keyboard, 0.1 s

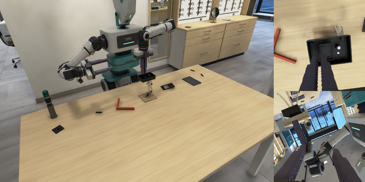R -203 455 1080, 83 0 55, -48 -50 72, 63. L 33 546 1137, 0 100 0, 87 0 49, 8. Base. Camera 784, -2 53 85, 100 3 0

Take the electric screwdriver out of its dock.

L> d1 r5 s2
